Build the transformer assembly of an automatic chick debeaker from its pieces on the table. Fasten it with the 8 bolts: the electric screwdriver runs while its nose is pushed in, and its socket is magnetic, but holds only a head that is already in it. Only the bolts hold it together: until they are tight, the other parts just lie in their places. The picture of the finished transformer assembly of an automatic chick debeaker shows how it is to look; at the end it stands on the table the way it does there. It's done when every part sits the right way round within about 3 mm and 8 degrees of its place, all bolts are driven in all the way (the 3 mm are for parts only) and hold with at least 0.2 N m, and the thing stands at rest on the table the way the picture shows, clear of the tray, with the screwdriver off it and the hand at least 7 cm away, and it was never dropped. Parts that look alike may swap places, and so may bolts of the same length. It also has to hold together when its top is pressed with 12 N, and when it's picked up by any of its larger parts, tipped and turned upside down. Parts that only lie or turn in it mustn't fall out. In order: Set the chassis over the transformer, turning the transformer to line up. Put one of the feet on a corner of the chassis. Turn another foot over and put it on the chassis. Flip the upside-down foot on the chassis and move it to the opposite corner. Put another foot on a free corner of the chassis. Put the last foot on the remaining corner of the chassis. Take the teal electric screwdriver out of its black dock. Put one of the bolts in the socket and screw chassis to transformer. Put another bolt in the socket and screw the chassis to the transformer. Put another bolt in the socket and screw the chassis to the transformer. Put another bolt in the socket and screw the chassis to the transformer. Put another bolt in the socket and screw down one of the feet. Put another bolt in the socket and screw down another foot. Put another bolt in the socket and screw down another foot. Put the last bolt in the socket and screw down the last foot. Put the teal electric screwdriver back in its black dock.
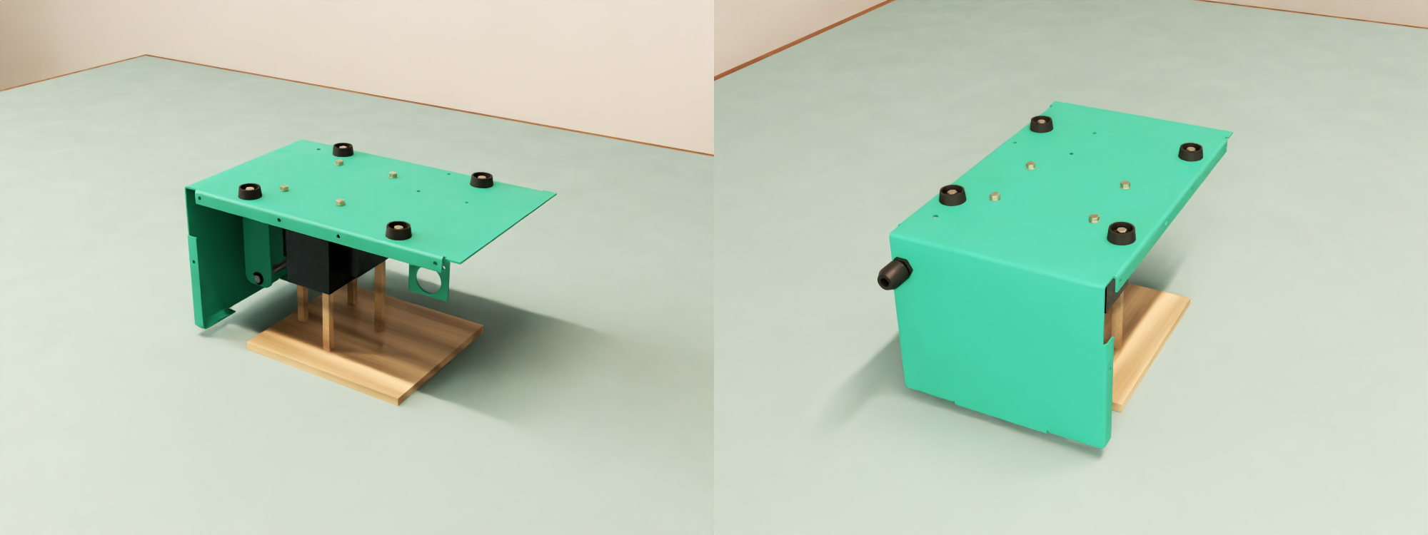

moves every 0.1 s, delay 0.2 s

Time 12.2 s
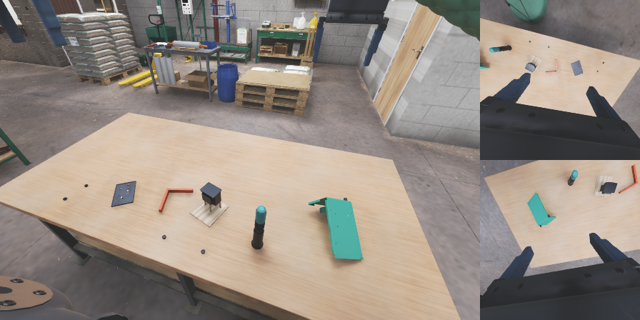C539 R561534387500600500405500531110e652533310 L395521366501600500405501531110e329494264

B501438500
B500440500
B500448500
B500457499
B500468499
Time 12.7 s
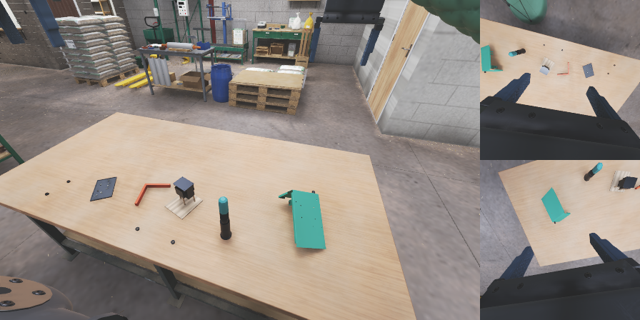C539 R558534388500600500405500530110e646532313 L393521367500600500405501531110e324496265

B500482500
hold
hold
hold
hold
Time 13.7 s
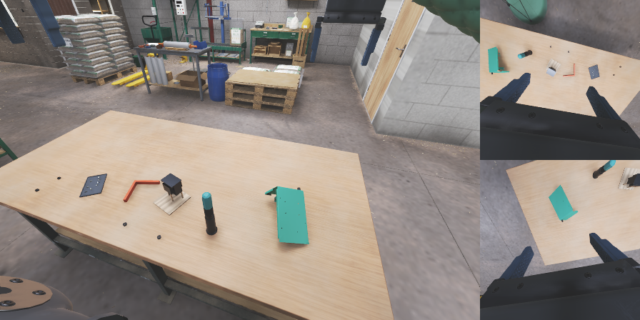C539 R559534387500600500405500531110e645533312 L394521367500600500405500531110e323495266

hold
hold
hold
L503498497
L502500499501500500500
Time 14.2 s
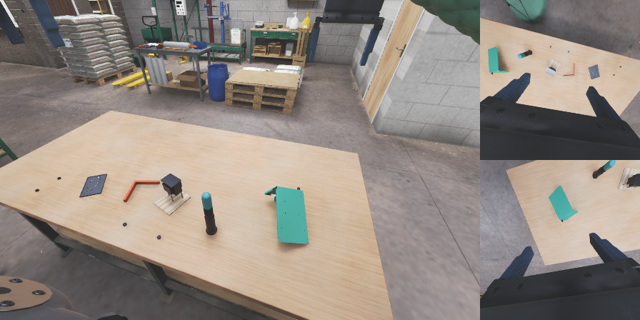C539 R558534388500600500405500530110e645533313 L393521367501600500405501531110e323495265

L500503502502500499500
L499507506503500498500e498506508
L498510508503501497500
L498513510504501497500e496510509
L499516513506501496500
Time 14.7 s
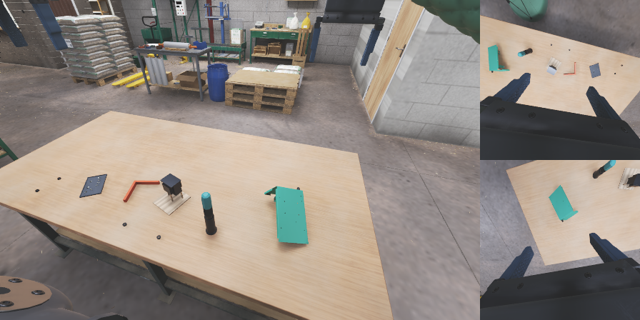C539 R558534388500600500405500530110e645533313 L393524370502600503405502531110e321499266

L501518515507502496500e495516510
L502521518508502496500
L503523521509502495500e493522512
L504526524510503494500
R501499498 L506528526511504493500
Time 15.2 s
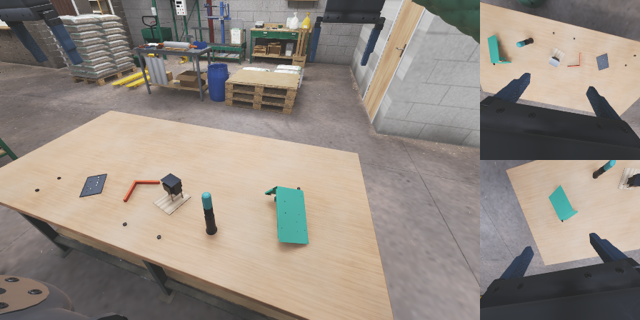C539 R559534388500600500405500531110e645532313 L393534379510599514406505534110e318508268

L509529527512504493500
L513528528513504494500
L519529529514506493500
L524528529515507493500e495538525
L530529530516508493500e496544529
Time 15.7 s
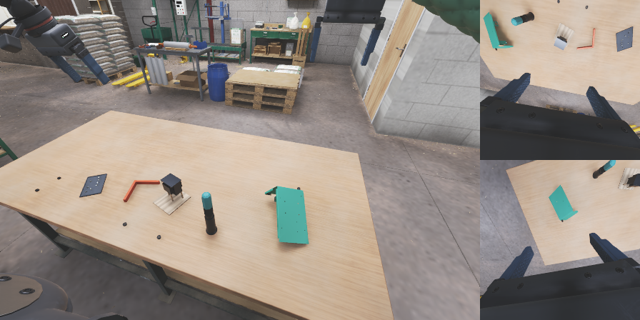C539 R559534387500600500405500531110e646533312 L397550394523592532410508542110e314523274

L536527530517509492500e499544531
L542524529517509492500e502544532
L550519527520510491500e505544535
L554512523521511491500
L559501520523512490500
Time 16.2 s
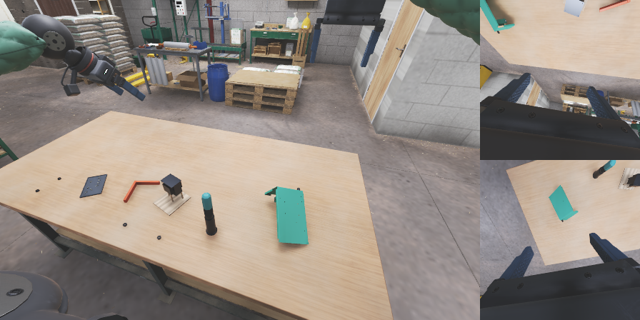C539 R559533387500600500405500531110e645532313 L415564411542574552419505558110e313542286

L560496514523512490500
L564490507524513489500e512532535
L567485501525514488500e515529537
L568485497526515489500e518527539
Re494506505 L567490497526515491500e522528544
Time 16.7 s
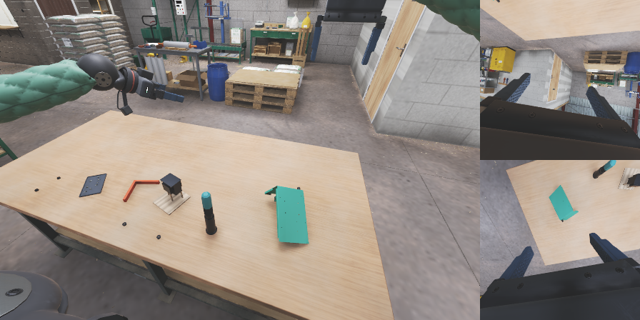C539 R559535387500600500405500531110e646533312 L447566420566540564434491574110e317559302

L561497502524514494500e525526546
L565502506526514497500e532522553
L570507506527515500500
L566518500524514503500
L559521494522513504500
